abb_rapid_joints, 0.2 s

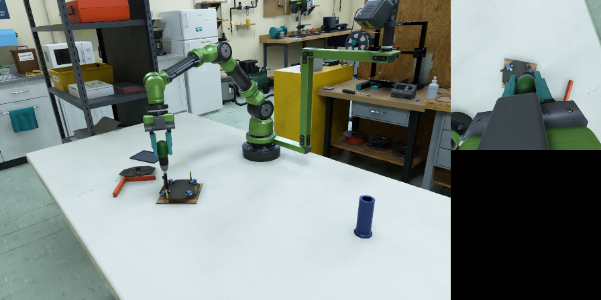R joints 9 32 19 76 -22 78 -82, 511 66 193, 11 18 -98, 91 -41 3, 36. Camera 946 965 590, -56 -73 -38, -77 63 -6
MoveAbsJ [9.4,31.9,19.1,75.8,-22.3,77.9,-81.7], vmax, fine, tool0;
g_MoveTo 36.0;

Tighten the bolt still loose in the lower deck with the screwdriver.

MoveAbsJ [9.5,32.1,19.2,76.3,-22.1,77.3,-81.6], vmax, fine, tool0;
g_MoveTo 0.0;
